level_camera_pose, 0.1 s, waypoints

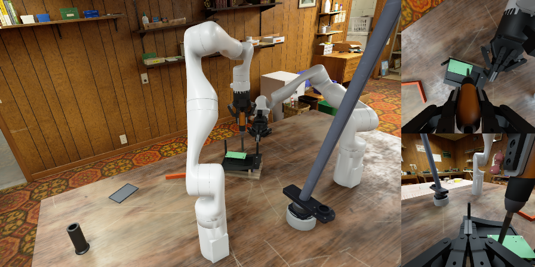R 230 568 1055, -29 21 -93, -95 0 30, 0. L 153 461 1053, 0 100 0, 100 0 -4, 30. Camera 708, -4 44 90, 100 9 0
R557642514471521407405500530000 L538615513500600500600500496030

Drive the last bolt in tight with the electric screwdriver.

R557643514470523407405500531000 L540617514500600500600500497000
